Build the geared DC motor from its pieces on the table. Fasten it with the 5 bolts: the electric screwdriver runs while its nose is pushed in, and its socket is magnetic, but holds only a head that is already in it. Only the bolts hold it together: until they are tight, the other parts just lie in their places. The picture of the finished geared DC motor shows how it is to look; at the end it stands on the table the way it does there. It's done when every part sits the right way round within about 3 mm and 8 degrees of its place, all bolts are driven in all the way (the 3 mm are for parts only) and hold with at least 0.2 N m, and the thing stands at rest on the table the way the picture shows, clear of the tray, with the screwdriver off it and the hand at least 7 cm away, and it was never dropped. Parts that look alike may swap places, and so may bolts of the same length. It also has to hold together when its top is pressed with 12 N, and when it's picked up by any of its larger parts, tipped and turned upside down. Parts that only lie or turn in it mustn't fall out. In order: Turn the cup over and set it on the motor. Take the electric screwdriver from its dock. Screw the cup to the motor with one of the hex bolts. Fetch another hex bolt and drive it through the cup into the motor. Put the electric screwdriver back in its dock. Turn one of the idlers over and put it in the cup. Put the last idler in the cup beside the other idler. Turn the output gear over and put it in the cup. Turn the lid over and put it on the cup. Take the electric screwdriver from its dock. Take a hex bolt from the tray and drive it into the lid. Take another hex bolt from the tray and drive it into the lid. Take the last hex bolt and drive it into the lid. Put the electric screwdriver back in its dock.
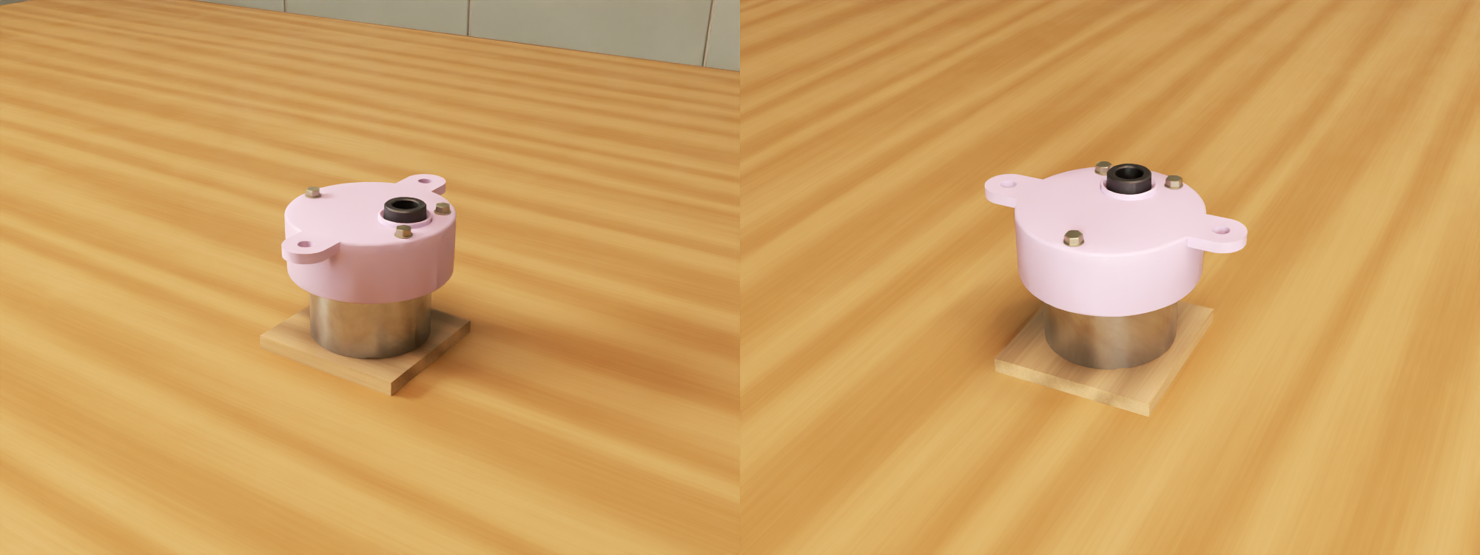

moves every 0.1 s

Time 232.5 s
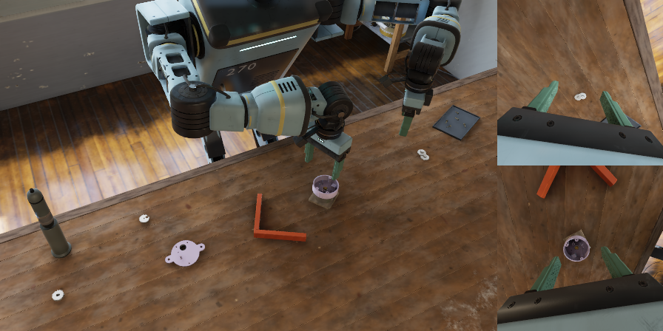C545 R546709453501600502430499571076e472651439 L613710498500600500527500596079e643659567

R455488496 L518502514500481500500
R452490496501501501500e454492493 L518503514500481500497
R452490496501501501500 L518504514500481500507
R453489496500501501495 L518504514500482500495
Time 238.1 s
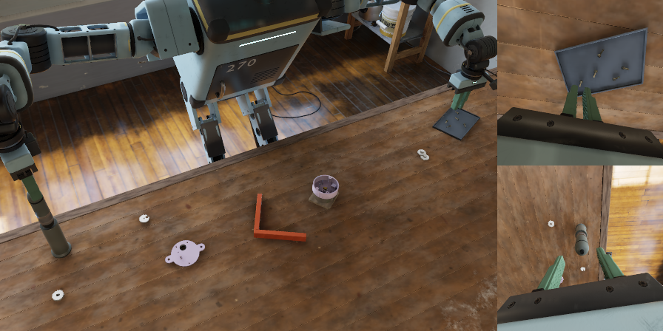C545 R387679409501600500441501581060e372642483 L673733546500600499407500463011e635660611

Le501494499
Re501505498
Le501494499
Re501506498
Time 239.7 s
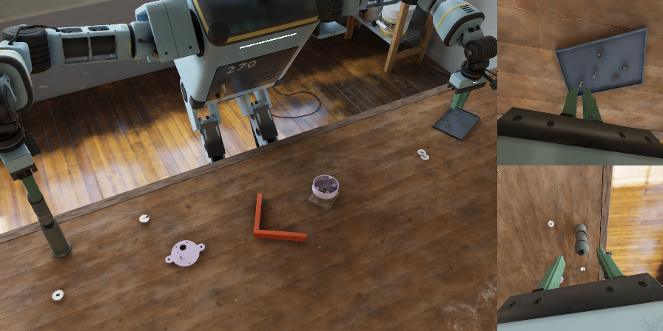C545 R387679409501600500441501581060e373642483 L673733546500600499407500463011e635660611

Le501494499
hold
hold
hold
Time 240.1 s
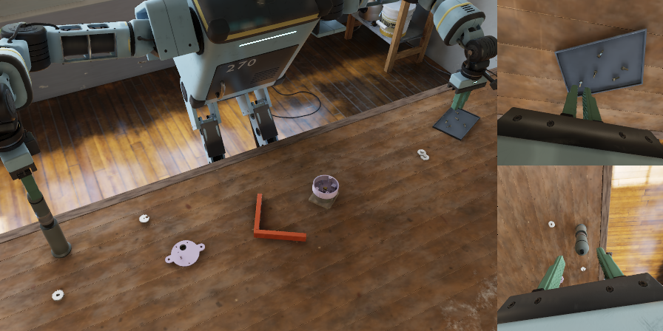C545 R387680409500600500441500581060e372641483 L673734547500600500407500463011e635658610

hold
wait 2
R499503500
R498509501501500500500
R497517502501500500493
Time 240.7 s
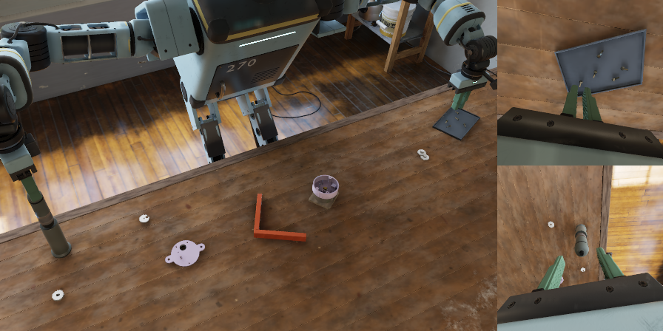C545 R386681409500600501441500581060e372641483 L673734547500600500407500463011e635658610

R497525502501500500500
R498529501501500500487
R499530501
R500529500500500500495
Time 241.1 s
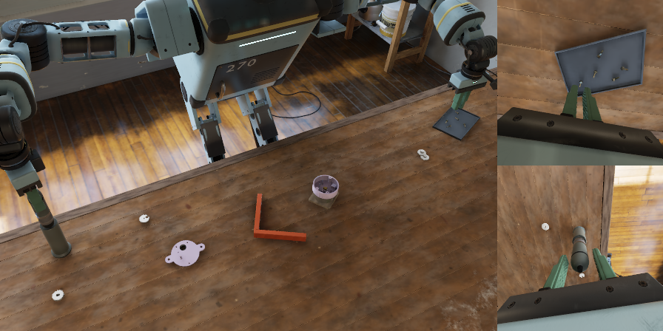C545 R386693410500600502441498581046e372640485 L673734547500600500407500463011e635658610

R501523500
R501516500
R500508500
hold
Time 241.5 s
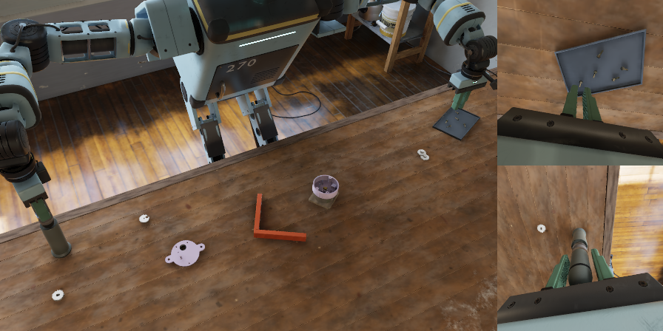C545 R386701410500600502441499581041e372641484 L673734547500600500407500463011e635658610

hold
R500500500500500500460
R500500500500500500460
R500500500500500500468
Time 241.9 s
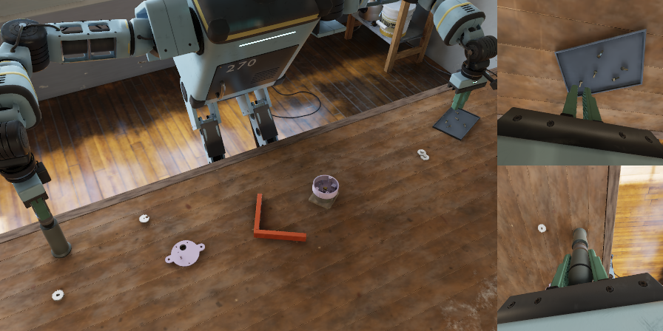C545 R386701409501600502441499581031e372641484 L673734547500600500407500463011e635658610

R500500501500500500500
hold
hold
hold
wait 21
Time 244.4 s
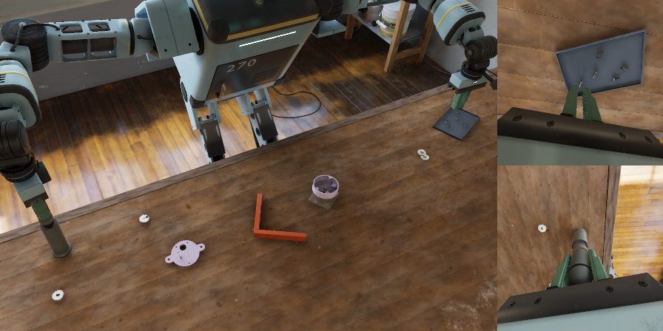C545 R386701410501600501441499581031e372641485 L673734547500600500407500463011e635658610

L500502500
L500506501
L500510501500501500497
L500510501500501500507
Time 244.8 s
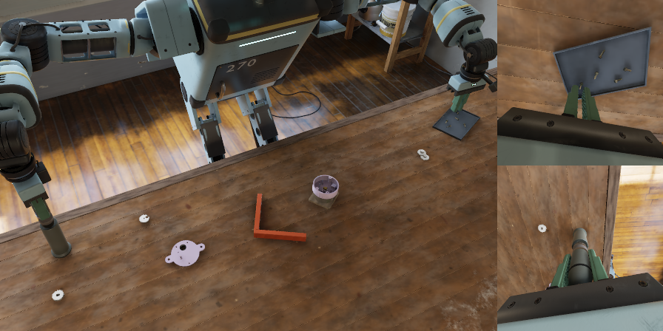C545 R386701410501600501441499581031e372641485 L673737547500600500407500464007e635658610

L500508501
L500504501
L500501500
L500500500500500500497
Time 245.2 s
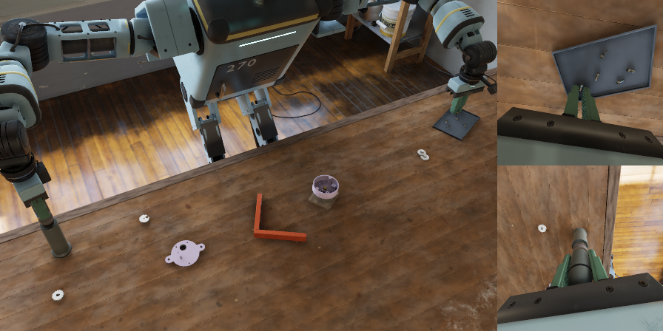C545 R386701410501600501441499581031e372641485 L673739547500600500407500464008e635658609

hold
hold
L500500500500500500497
hold
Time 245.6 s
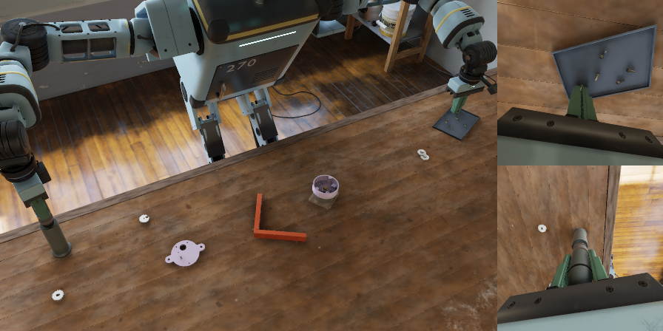C545 R386701410501600501441499581031e372641485 L673739547500600500407500464001e635658609

hold
L500500500500500500507
hold
hold
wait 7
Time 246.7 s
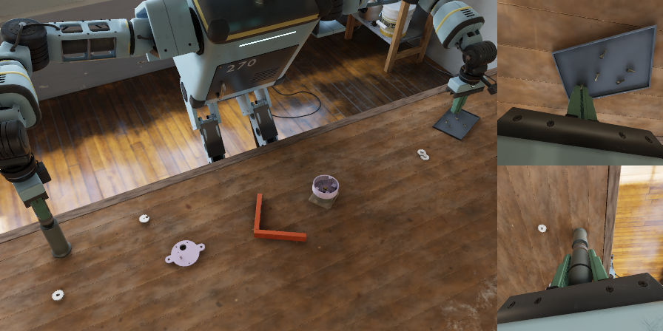C545 R386701410501600501441499581031e372641485 L673739547500600500407500464002e635658609

hold
hold
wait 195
R499499501
R499493501
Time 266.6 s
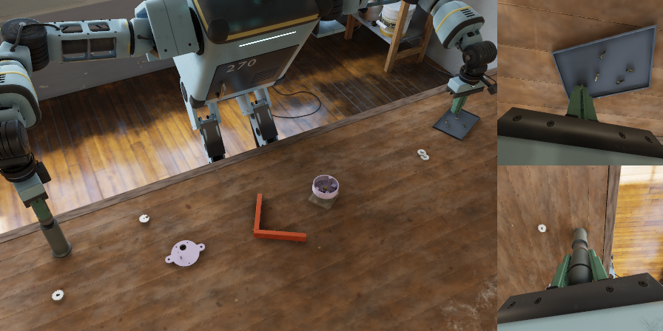C545 R386701410501600501441499581031e372641485 L673739547500600500407500464002e635658609

R499484501
R500470500
R500458500
R500453500
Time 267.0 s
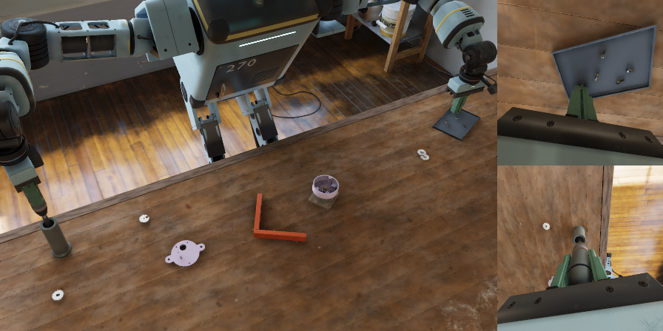C545 R385686410500600502441499581031e372640485 L673739547500600500407500464002e635658609

R499453500e503498494
R501453501e506483496
R505454503e510464501
R520465508e510460507
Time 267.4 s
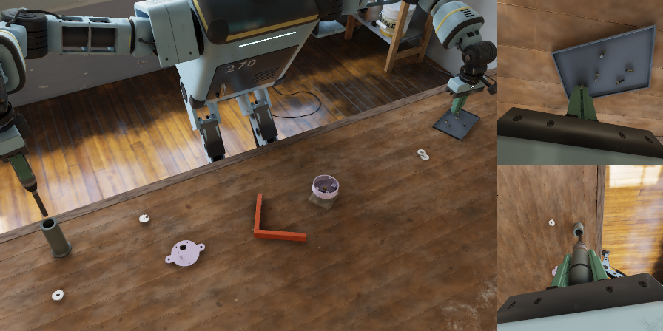C545 R387667411500600502441499581031e374632484 L673739547500600500407500464002e635658609

R535477513e508464512
R542487516e506473512
R543491517
R544492518
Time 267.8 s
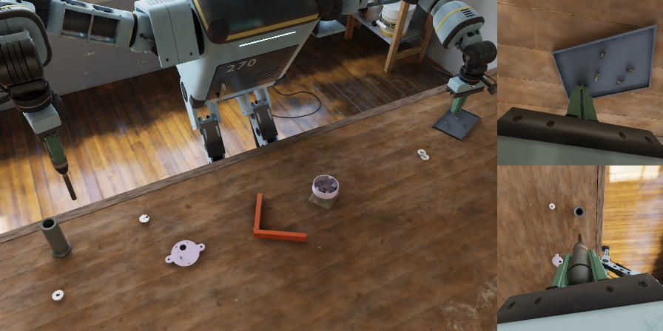C545 R405662418500600502441499581031e377621488 L673739547500600500407500464002e635658609

R544491518
R544492518499500500500e507485503
R544493518
R543493518
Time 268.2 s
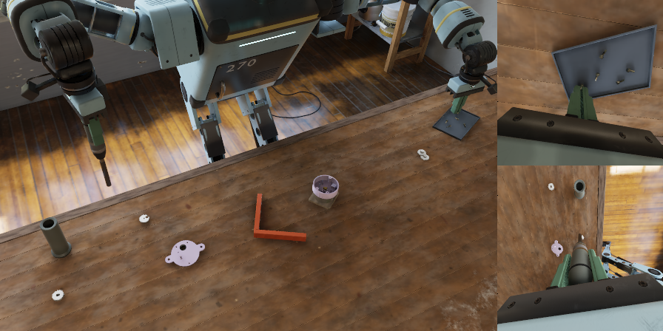C545 R424658426499600501441499581031e380614489 L673739547500600500407500464002e635658609

R540493516
R530494512
R520496508
R510498504e505493501
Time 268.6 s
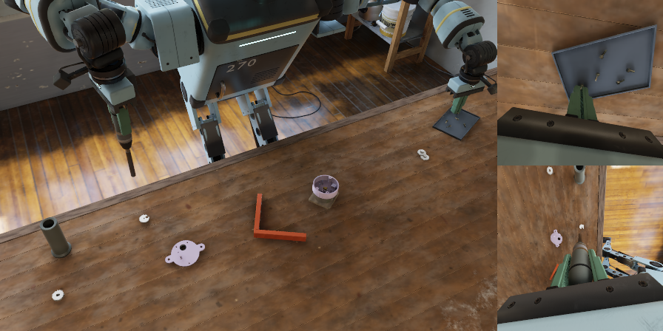C545 R436656431500600501441499581031e384609488 L673739547500600500407500464002e635658609

hold
hold
R500499500
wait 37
R499500500
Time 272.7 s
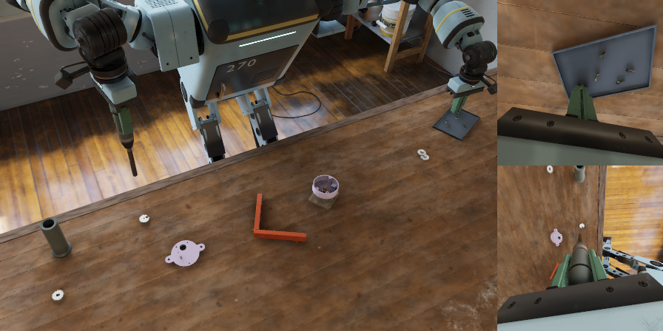C545 R436656431500600501441499581031e385608488 L673739547500600500407500464002e635658609

R497500500500501500500
R494501501500502500500
R491502501500503500500
R489503501500504500500
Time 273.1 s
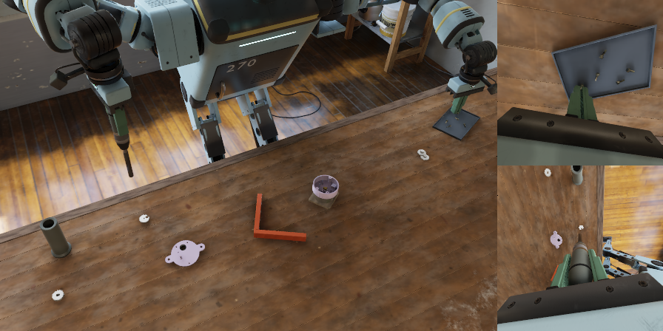C545 R433657431500600501444500583031e383610489 L673739547500600500407500464002e635658609

R487504502500504500500
R484507502500505501500
R483509502500506501500
R483512503500506500500e488516506
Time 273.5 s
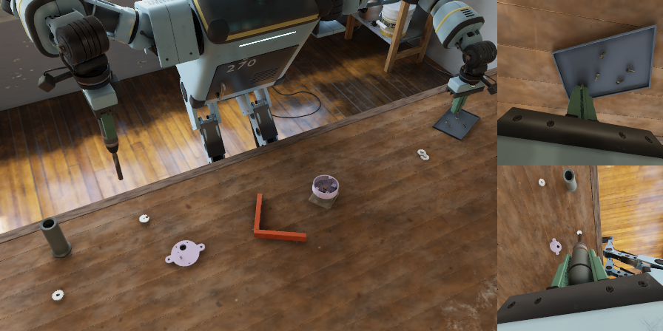C545 R426661432500600500451500587031e379614492 L673739547500600500407500464002e635658609

R484515503500506500500e486523503
R487517502500505500500e486528499
R491517501500504500500e487531496
R495517500500503500500e489534492
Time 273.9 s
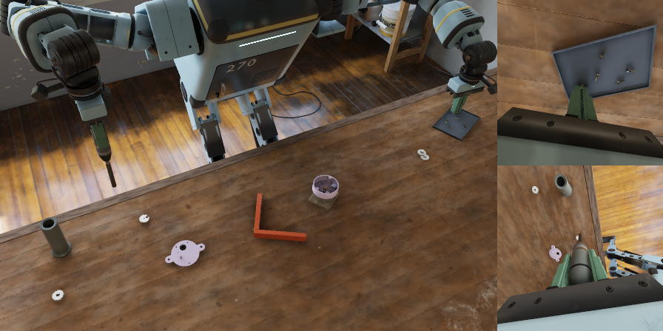C545 R421669432500600500457500590031e373626492 L673738547500600500407500464002e635658609

R498516500500503501500e492534490
R501515500e495532489
R503513500e497529489
R505512499e499526489
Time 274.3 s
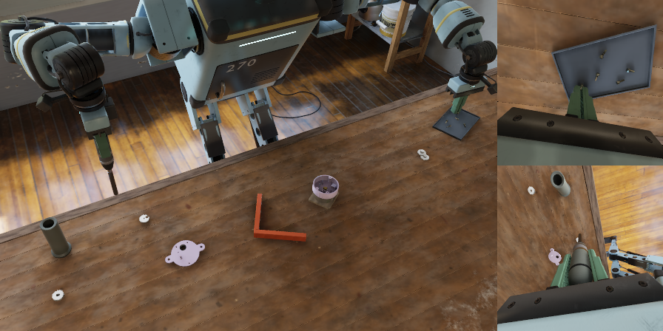C545 R421675432500600500459500591031e371640487 L673738547500600500407500464002e635658609

R507512498e501523489
R509512498501499500500e502520489
R510511498500498500500e503517488 Le500498499
R512510497500498500500
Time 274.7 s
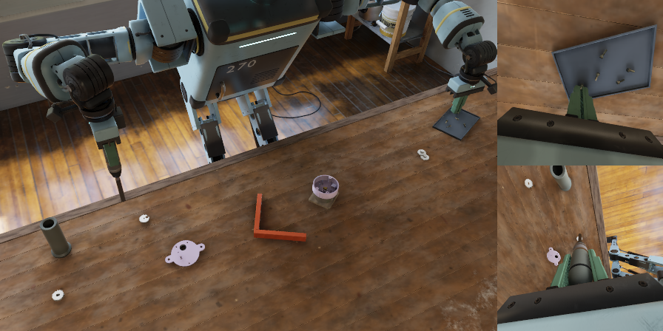C545 R425681431500600500457500590031e372649482 L673738547500600500407500464002e635659610

R515509496500498500500
R517509496500497500500
R518506496500496499500
R518505496500496499500e508507485
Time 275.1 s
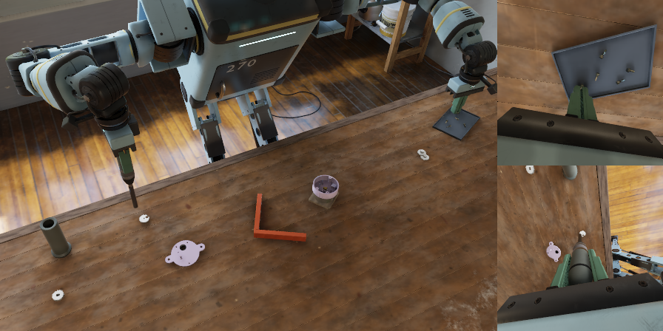C545 R433684430500600501453499588031e375653476 L673739547500600500407500464002e635658609

R518503496500496500500e509502486 Le500500500
R518501496500496500500
R520499496500495500500e511499484
R518498496500496500500e510496486 Le500501501
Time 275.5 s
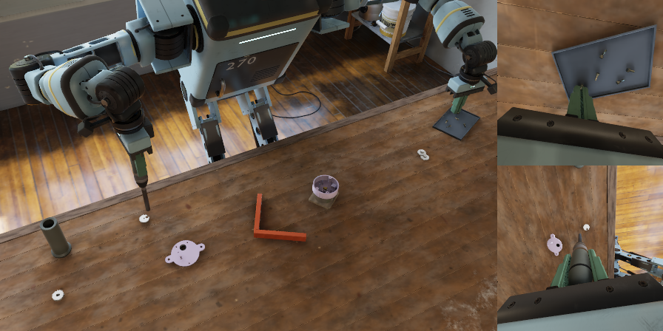C545 R441685428500600501447500585031e379654469 L673738547500600499407500464002e635657609

R515498496499497500500 L500501500
R515495496499497500500e509494489
R514494497500497500500 Le500499500
R511497497500497500500e506492493
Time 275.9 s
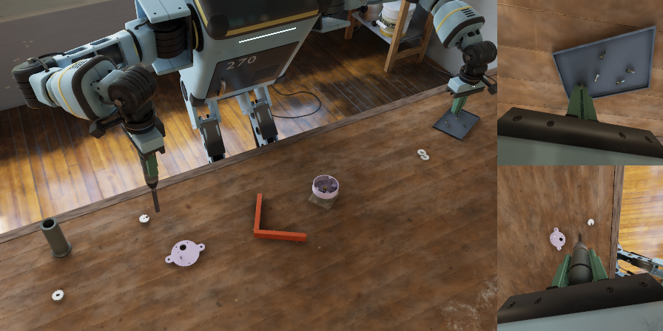C545 R447684426500600501444499583031e383652465 L673739547500600500407500464002e635657609

R509496498500497500500 Le499505502
R508492497e504489496
R506497499501499500500 Le499507503
R505493498e502489499
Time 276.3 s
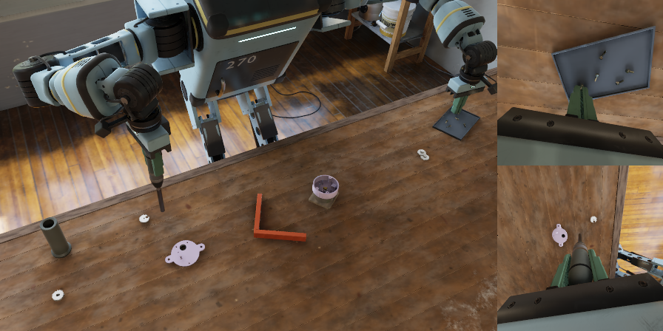C545 R449683425500600501442499581031e385650462 L673739547500600500407500464002e636657609

R503499500500499500500 Le499506502
R503495499e501492500
Le499506503
R501496499500500500500e500494501
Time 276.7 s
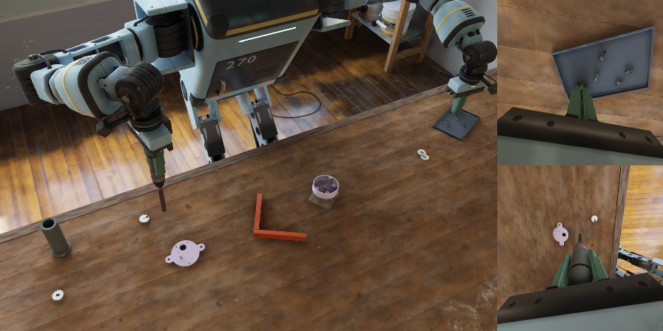C545 R450682425500600500441500581031e386649462 L673739547500600500407500464002e635657609

Le499506502
R501494500499500499500 L501500498
hold
hold
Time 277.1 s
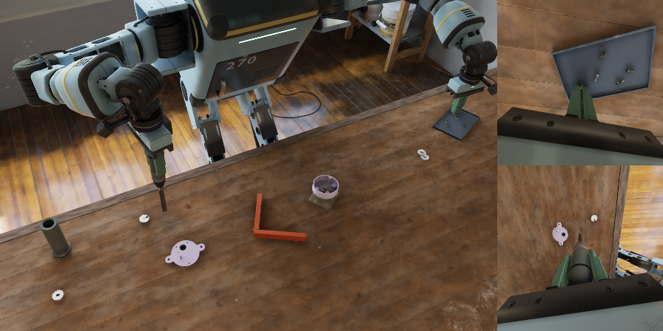C545 R450682425501600500441501581031e386649462 L673739547500600500407500464002e636657609

hold
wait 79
R501499500 L500499500
R507498502 L500492501
R515497505 L498483499499501500500
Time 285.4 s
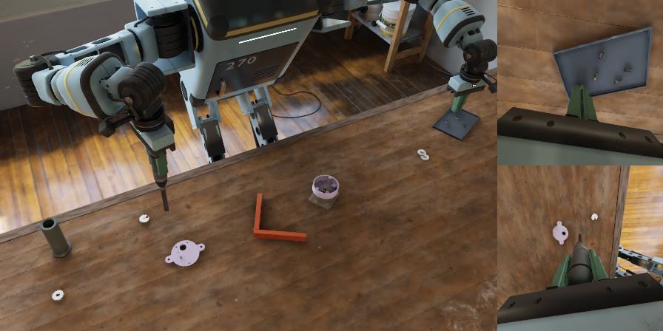C545 R453681426501600500441501581031e386649461 L673736547500600499407500464002e635658609

R527497509 L490476492497504503500
R537496511 L481475485494508507500
R543495512 L475480480493511509500
R545495513 L472486476492512510500
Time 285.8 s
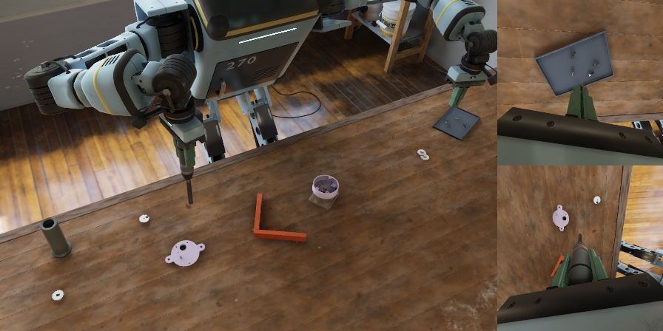C545 R469680431500600500441501581031e396647453 L664726539490599491404488477002e634658611

R545495513500500500500 L470488474491513511500
R545495512e537491479 L469488475491513511500
R545495513 L469488475491512511500e504495492
R546495514e541491482 L469488474490512511500
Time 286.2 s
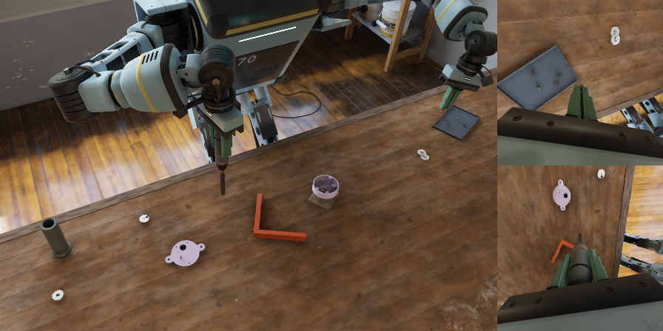C545 R488678437500600500441500581031e412644444 L651722528471594482404470498002e636655608

R546496514 L469490475490512510500
R545493513 L470489474489512509500
R544496513 L470492475488512510500
R545495513500500500500e545490493 L469492474488511510500
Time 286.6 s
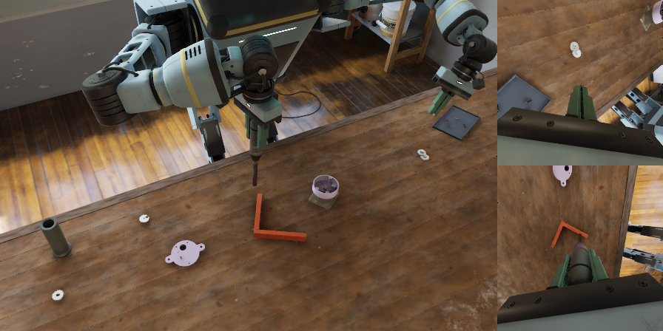C545 R508676443500600500441500581031e431641438 L638717517454585473411459521002e638654603

R546495514 L469494475488510509500
R546494514 L469495475487510508500
R545495513 L470496476486510508500
R544495513e544492504 L470496476486510509500
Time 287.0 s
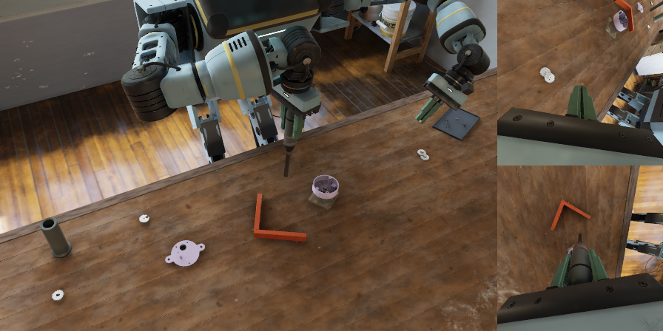C545 R528674449500600500441500581031e452638437 L624715506440572466422455543002e640652597

R544496513 L470498475485509509500e504503482
R545496513e544492510 L470500475485508508500
R544496513 L470501476485508507500
R545493513 L470500476484508507500
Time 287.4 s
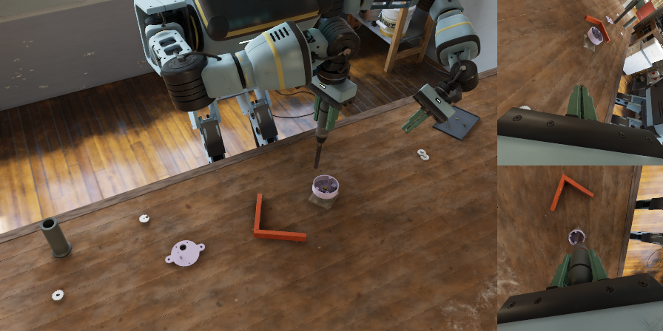C545 R548672455500600500441500581031e471635442 L611715494428556460434459562002e642654588

R545495513500499500500 L471502476484507507500
R544496512 L472503476484506507500
R539500511e536496521 L471505476484505507500
R532505510 L471506476483505507500e499516474
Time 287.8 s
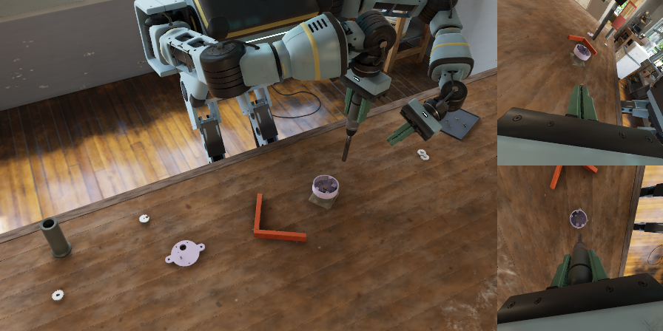C545 R566672460499600500441499581031e489633451 L598717484419538456444469577002e643659578

R518510506 L471506476483505507500
R507512501 L471506475483504506500
R500512499 L471510477483503506500
L472507477483503507500
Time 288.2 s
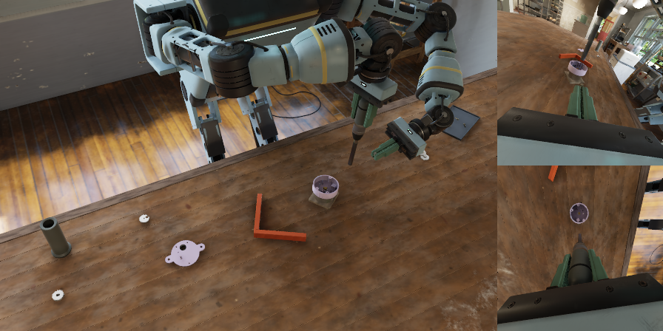C545 R569677461500600500441500581031e494635453 L586719473413518454451486586002e641669566

L471507477484503507500e489528472
L470506477485503505500
L472503481490502503500
L475501485495501502500
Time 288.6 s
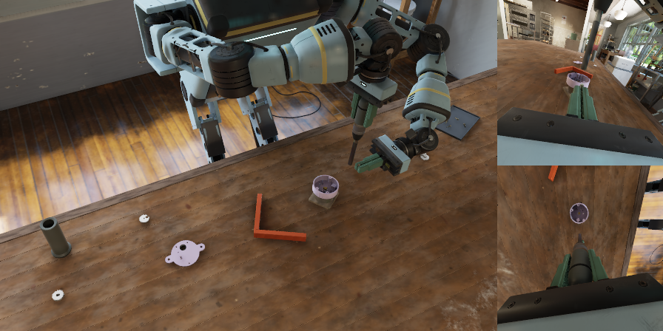C545 R569676461500600500441500580031e494635453 L574721464410504456456499590002e636680555

L479500489498500501500
L484499492
L491499496
hold
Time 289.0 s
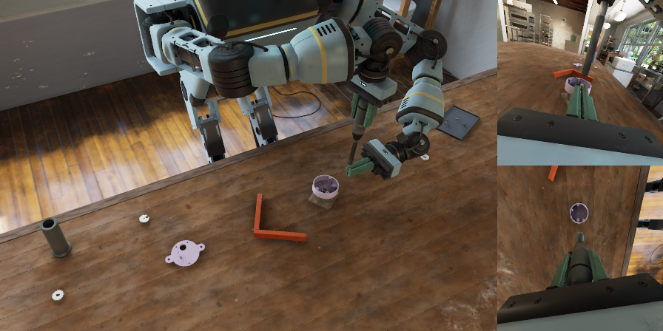C545 R569676461500600500441500580031e494635453 L568721461410503456456499590002e634683551

hold
hold
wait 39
L499498500
L499495500
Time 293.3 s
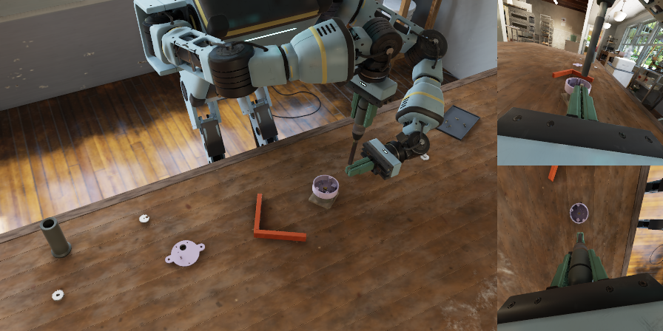C545 R569676461500600500441500580031e493635453 L568721461410503456456499590002e634683551

L499492499
L499491499
L499491500
L500493500e502493499
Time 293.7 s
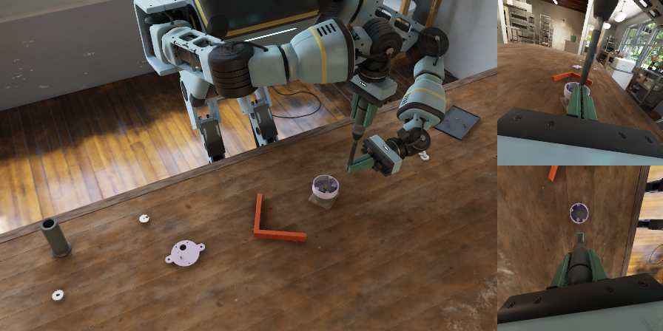C545 R569676461500600500441500580031e493635453 L567717460410503456456499590002e635681552

L500494500
L499494500
L500494500
L500493500
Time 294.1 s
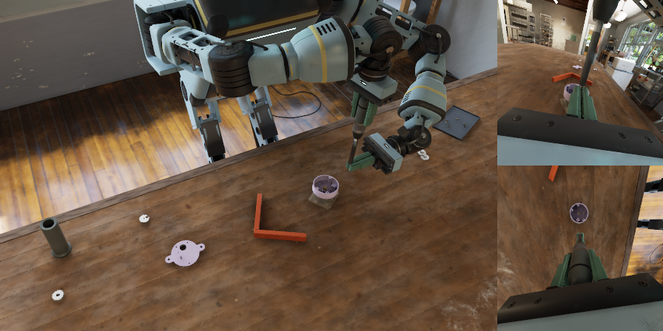C545 R569676461500600500441500580031e493634453 L567715460411504456455499590002e635679551

L500493500
hold
hold
hold
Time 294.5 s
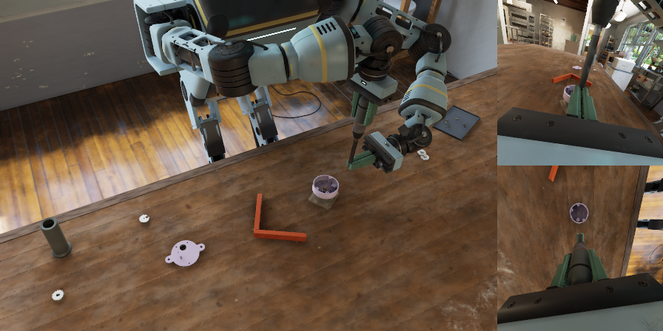C545 R569675461500600500440500580031e494634453 L567714460410504456456499590002e635678552

hold
L500498500499500500507
hold
hold
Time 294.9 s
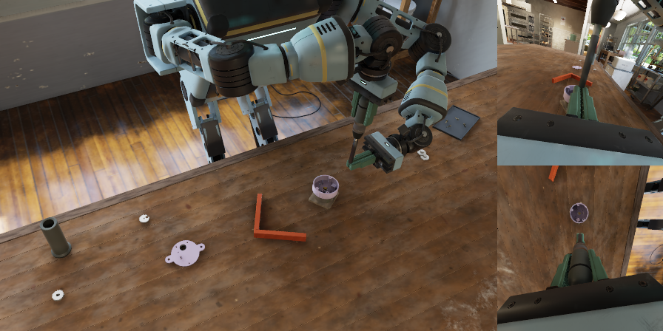C545 R569675461500600500440500580031e494634453 L568714460410504456456500590002e635678552

hold
hold
hold
hold
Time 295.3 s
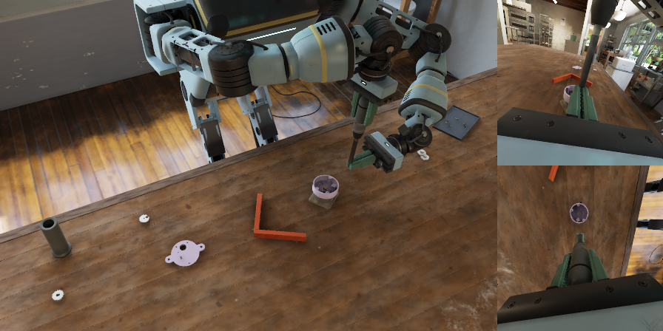C545 R569675461500600500440500580031e494634453 L568714460410504456456500590003e635678552

L500498500500500501500
hold
hold
hold
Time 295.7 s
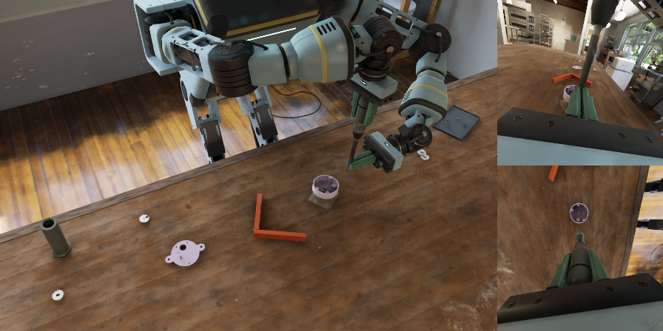C545 R569675461500600500441500580031e494634453 L567714460410504456456500590003e635678552

hold
hold
hold
hold
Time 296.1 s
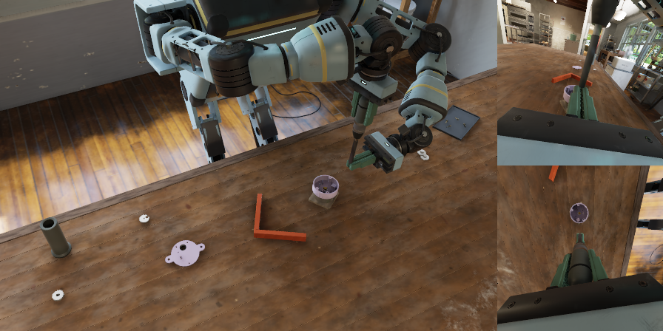C545 R569675461500600500440500580031e493634453 L567714460410504456456500590002e635678551

hold
hold
hold
hold
